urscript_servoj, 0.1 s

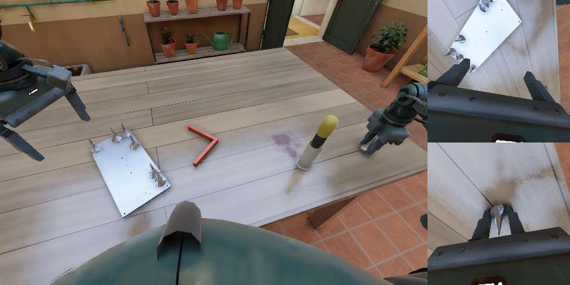R joints 57 67 -67 57 -96 77 92, 452 -590 17, 0 0 -100, -97 25 0, 32. L joints 114 60 -105 111 -77 91 -67, 419 271 229, 0 0 -100, -89 45 0, 110. Torso joints 345. Base. Camera 107 -10 511, 66 -8 -75, -13 -99 0
servoj([1.0002, 1.1718, -1.1632, 0.9904, -1.6826, 1.3483, 1.6116]) # right
rq_move(181) # right
servoj([1.9863, 1.0438, -1.8271, 1.9379, -1.3435, 1.5925, -1.1689]) # left
rq_move(1) # left
set_torso([0.345])
set_base([0.000, 0.000, 0.0000])

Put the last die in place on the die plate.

servoj([1.0276, 1.1952, -1.1580, 1.0618, -1.6923, 1.3902, 1.5923]) # right
rq_move(196) # right
servoj([1.9866, 1.0530, -1.8272, 1.9389, -1.3458, 1.5948, -1.1763]) # left
